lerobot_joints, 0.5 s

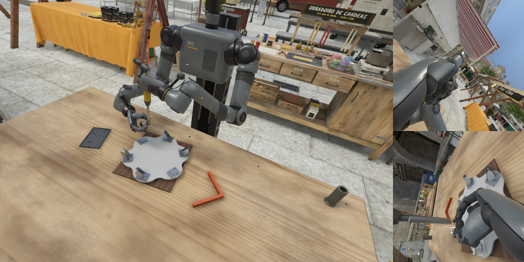R joints -3 13 -2 110 85 -71 46, 480 -65 130, -26 96 10, 85 28 -45, 0, tips 18 40 107, 24 53 109, 6 44 69, -13 41 61. L joints 24 13 -18 113 105 -61 37, 435 -109 370, -69 -71 14, -72 68 -13, 0, tips 69 -94 79, 24 -37 69, 6 -35 67, -12 -32 63. Torso joints 637. Camera 1036 405 690, -72 -30 -63, -46 88 11
{"right_j1.pos": -3.4, "right_j2.pos": 12.9, "right_j3.pos": -1.8, "right_j4.pos": 109.6, "right_j5.pos": 85.5, "right_j6.pos": -71.4, "right_j7.pos": 45.8, "right_grip.pos": 0, "right_thumb_x.pos": 17.7, "right_thumb_y.pos": 40.4, "right_thumb_z.pos": 107.0, "right_index_x.pos": 24.5, "right_index_y.pos": 53.1, "right_index_z.pos": 108.6, "right_middle_x.pos": 5.6, "right_middle_y.pos": 43.6, "right_middle_z.pos": 68.9, "right_ring_x.pos": -13.3, "right_ring_y.pos": 41.4, "right_ring_z.pos": 60.8, "left_j1.pos": 23.7, "left_j2.pos": 12.7, "left_j3.pos": -18.3, "left_j4.pos": 113.1, "left_j5.pos": 105.2, "left_j6.pos": -60.6, "left_j7.pos": 37.1, "left_grip.pos": 0, "left_thumb_x.pos": 69.3, "left_thumb_y.pos": -93.6, "left_thumb_z.pos": 79.4, "left_index_x.pos": 24.1, "left_index_y.pos": -36.6, "left_index_z.pos": 68.6, "left_middle_x.pos": 5.6, "left_middle_y.pos": -35.1, "left_middle_z.pos": 67.1, "left_ring_x.pos": -12.4, "left_ring_y.pos": -32.2, "left_ring_z.pos": 63.5, "t1.pos": 637.4}

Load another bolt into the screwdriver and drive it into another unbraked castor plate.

{"right_j1.pos": 1.6, "right_j2.pos": 15.2, "right_j3.pos": -1.8, "right_j4.pos": 105.5, "right_j5.pos": 89.6, "right_j6.pos": -77.4, "right_j7.pos": 44.0, "right_grip.pos": 0, "right_thumb_x.pos": 18.7, "right_thumb_y.pos": 43.3, "right_thumb_z.pos": 106.0, "right_index_x.pos": 24.5, "right_index_y.pos": 49.4, "right_index_z.pos": 106.3, "right_middle_x.pos": 5.6, "right_middle_y.pos": 43.6, "right_middle_z.pos": 68.1, "right_ring_x.pos": -13.4, "right_ring_y.pos": 41.5, "right_ring_z.pos": 60.7, "left_j1.pos": 23.8, "left_j2.pos": 12.8, "left_j3.pos": -18.4, "left_j4.pos": 113.2, "left_j5.pos": 105.1, "left_j6.pos": -60.6, "left_j7.pos": 37.2, "left_grip.pos": 0, "left_thumb_x.pos": 66.9, "left_thumb_y.pos": -94.7, "left_thumb_z.pos": 78.9, "left_index_x.pos": 24.1, "left_index_y.pos": -37.7, "left_index_z.pos": 63.8, "left_middle_x.pos": 5.6, "left_middle_y.pos": -38.3, "left_middle_z.pos": 61.8, "left_ring_x.pos": -12.5, "left_ring_y.pos": -36.0, "left_ring_z.pos": 58.8, "t1.pos": 637.5}
